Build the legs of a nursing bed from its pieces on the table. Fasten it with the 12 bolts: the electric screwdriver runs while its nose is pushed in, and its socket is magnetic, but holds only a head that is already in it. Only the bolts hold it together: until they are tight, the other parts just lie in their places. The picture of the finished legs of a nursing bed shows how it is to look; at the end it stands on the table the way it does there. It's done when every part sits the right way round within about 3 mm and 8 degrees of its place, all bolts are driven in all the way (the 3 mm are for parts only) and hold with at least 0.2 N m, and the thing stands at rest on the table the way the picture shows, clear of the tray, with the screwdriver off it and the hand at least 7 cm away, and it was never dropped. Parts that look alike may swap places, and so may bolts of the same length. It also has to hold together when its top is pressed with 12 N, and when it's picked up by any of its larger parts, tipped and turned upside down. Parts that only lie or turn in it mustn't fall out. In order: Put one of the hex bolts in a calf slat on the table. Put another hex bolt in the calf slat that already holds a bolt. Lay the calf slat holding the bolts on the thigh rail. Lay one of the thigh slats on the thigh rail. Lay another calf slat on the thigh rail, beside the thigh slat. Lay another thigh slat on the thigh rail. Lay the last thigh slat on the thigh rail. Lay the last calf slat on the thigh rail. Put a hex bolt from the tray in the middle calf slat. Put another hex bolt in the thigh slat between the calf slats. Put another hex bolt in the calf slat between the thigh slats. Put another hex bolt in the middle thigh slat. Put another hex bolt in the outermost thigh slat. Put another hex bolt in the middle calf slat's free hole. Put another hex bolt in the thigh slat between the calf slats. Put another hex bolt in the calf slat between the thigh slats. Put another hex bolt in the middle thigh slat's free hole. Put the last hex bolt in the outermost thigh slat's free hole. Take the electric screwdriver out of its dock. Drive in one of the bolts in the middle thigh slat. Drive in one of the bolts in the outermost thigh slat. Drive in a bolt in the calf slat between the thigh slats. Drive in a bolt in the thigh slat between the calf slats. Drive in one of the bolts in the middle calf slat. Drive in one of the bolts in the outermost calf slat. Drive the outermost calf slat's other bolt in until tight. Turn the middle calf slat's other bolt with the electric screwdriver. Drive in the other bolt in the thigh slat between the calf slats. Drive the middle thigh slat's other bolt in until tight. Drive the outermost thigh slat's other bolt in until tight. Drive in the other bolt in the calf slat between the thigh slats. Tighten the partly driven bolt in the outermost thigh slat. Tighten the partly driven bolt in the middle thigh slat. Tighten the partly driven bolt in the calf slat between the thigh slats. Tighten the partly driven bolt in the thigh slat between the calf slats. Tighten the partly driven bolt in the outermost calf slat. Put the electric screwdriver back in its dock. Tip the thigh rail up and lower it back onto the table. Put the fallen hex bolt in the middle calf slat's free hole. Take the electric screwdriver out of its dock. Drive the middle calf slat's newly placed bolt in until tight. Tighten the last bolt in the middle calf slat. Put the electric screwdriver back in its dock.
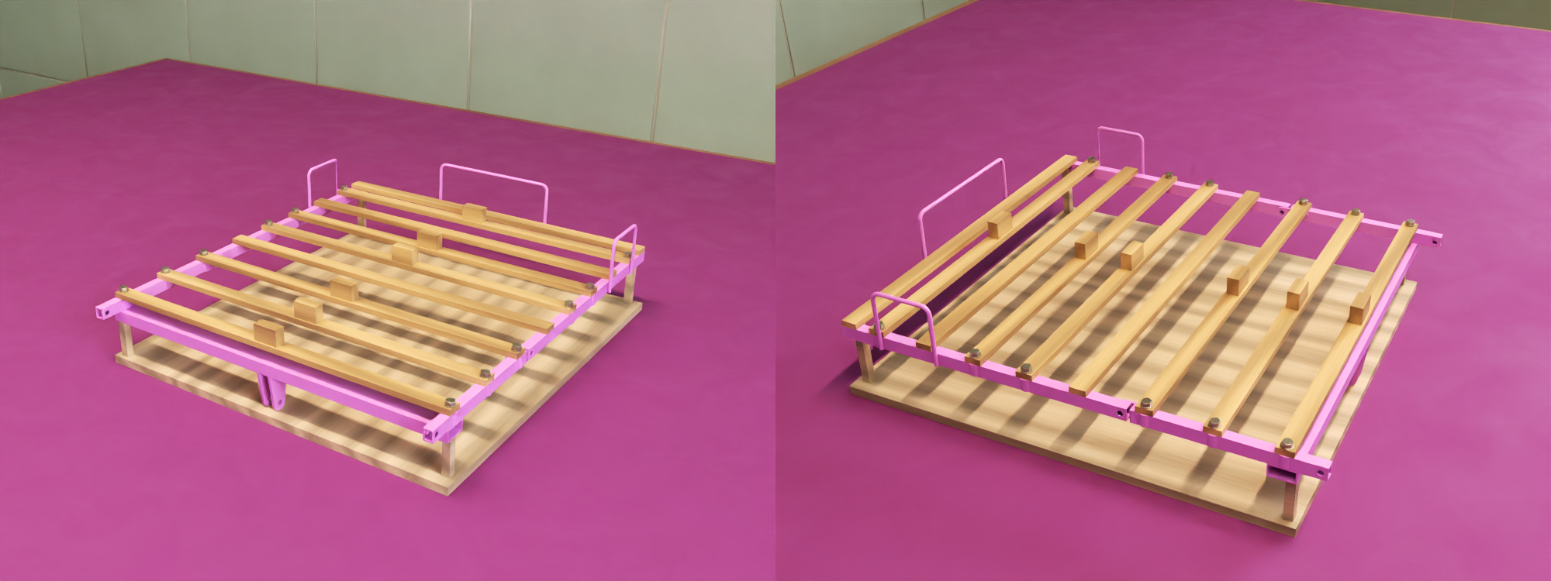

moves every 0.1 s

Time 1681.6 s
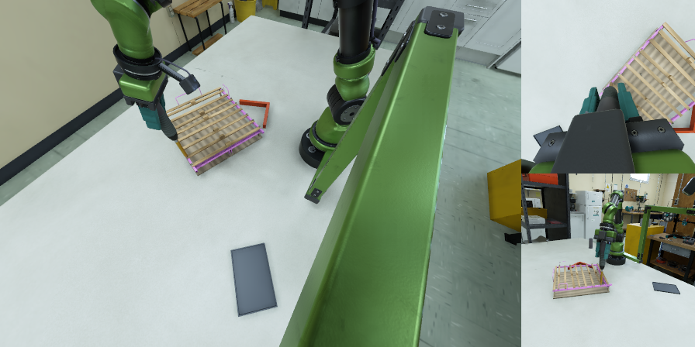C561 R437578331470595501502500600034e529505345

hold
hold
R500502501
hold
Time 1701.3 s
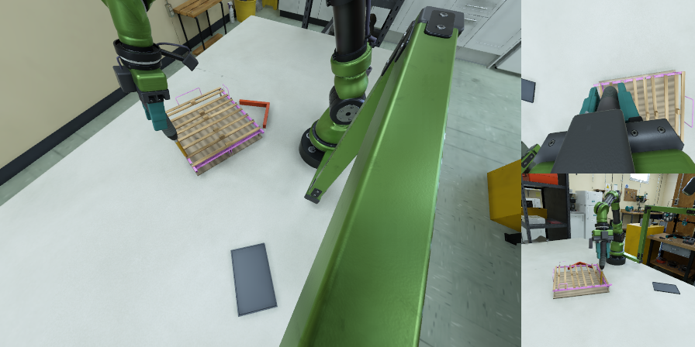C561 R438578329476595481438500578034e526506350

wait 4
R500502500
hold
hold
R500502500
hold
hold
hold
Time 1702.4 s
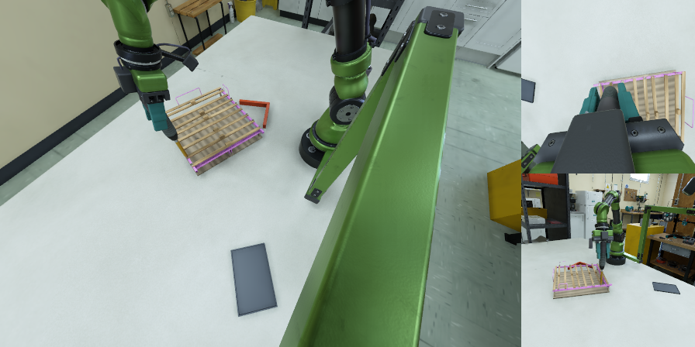C561 R438578329476595481438500578034e526506351

hold
hold
hold
hold
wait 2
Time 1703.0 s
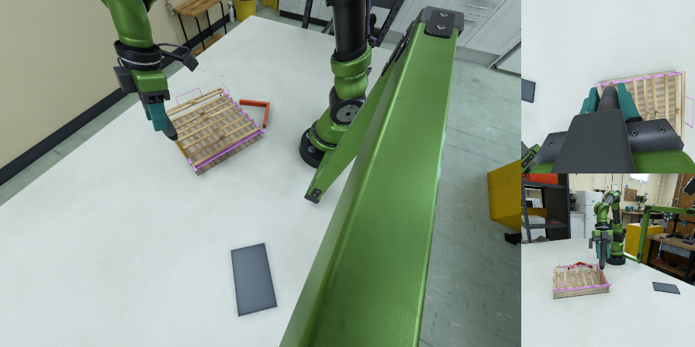C561 R438578329476595481438500578034e526506351

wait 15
R500501500500499500500
R500499499500497500500
R499497498500492500500
R499495496500483500500
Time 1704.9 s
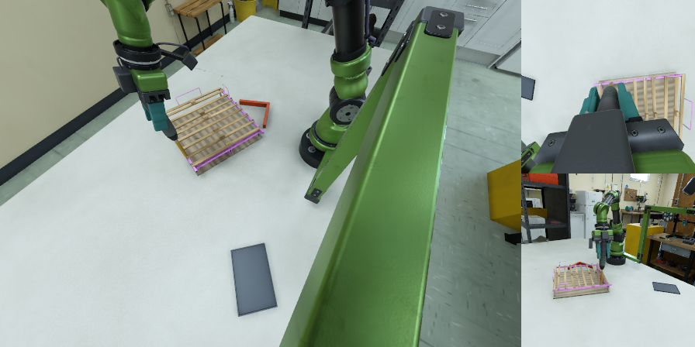C561 R438578329477595480435500576034e526506351

R499494496500478500500
R499496496500480501500
R499498497500485501500
hold
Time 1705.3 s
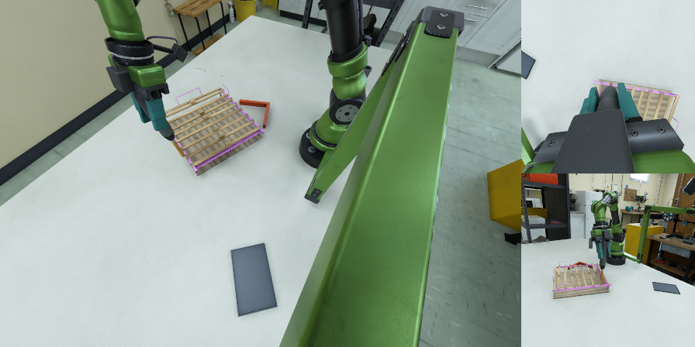C561 R437577327484595474415500553034e522508353

R500498500
hold
hold
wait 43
R501500501
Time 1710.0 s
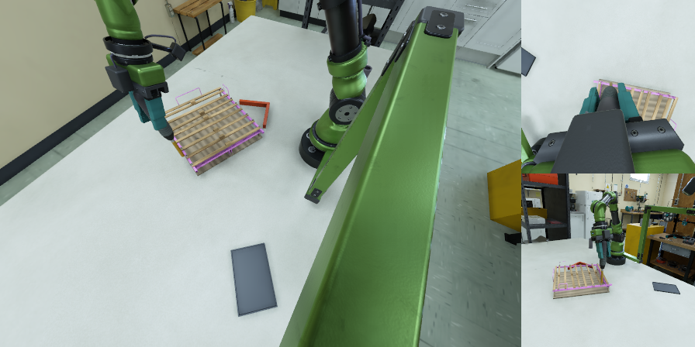C561 R437576327484595474415500552034e522508353

R502500502
R503501503
R504502503
R504502503
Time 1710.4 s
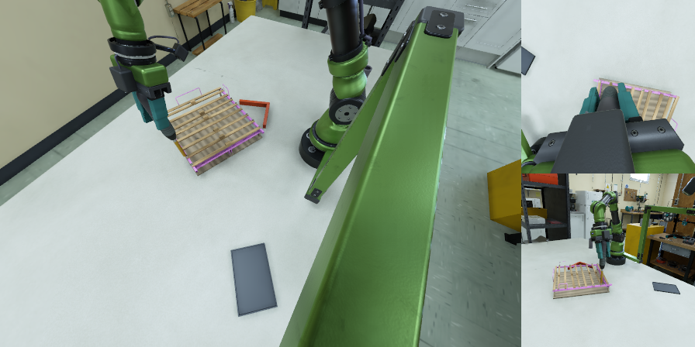C561 R438577328484595474415500552034e523507353

hold
R501501501
R500501500
R500501500
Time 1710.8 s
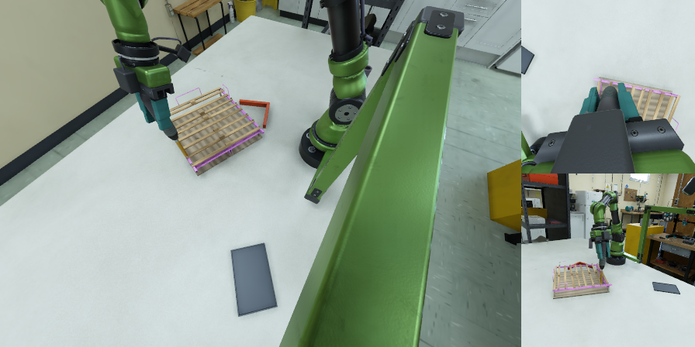C561 R439578328484595474415500552034e524507353

R500501500
hold
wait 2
R500501499
hold
